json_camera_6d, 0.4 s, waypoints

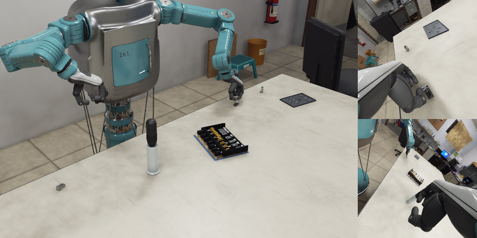R -276 -43 1234, 0 88 48, 93 -18 32, 6, tips 18 32 106, 18 63 108, 6 43 74. L 273 -87 1848, 2 98 22, -65 18 -74, 6, tips 18 -32 106, 18 -62 107, 6 -43 74. Base. Camera 823, 0 -88 -48
{"right": {"position": [-0.276, -0.043, 1.234], "rotation": [-0.364, -0.448, 0.816, 0.931, -0.175, 0.320], "gripper": 0.006, "thumb": [0.018, 0.032, 0.106], "index": [0.018, 0.063, 0.108], "middle": [0.006, 0.043, 0.074]}, "left": {"position": [0.273, -0.087, 1.848], "rotation": [0.758, 0.133, -0.638, -0.652, 0.177, -0.737], "gripper": 0.006, "thumb": [0.018, -0.032, 0.106], "index": [0.018, -0.062, 0.107], "middle": [0.006, -0.043, 0.074]}, "base": [0.000, 0.000, 0.000]}

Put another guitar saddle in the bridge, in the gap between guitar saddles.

{"right": {"position": [-0.276, -0.043, 1.234], "rotation": [-0.365, -0.448, 0.816, 0.931, -0.176, 0.320], "gripper": 0.006, "thumb": [0.018, 0.031, 0.106], "index": [0.018, 0.062, 0.108], "middle": [0.006, 0.044, 0.074]}, "left": {"position": [0.278, -0.071, 1.838], "rotation": [0.759, 0.088, -0.645, -0.650, 0.139, -0.747], "gripper": 0.007, "thumb": [0.018, -0.032, 0.106], "index": [0.018, -0.062, 0.107], "middle": [0.006, -0.044, 0.074]}, "base": [0.000, 0.000, 0.000]}
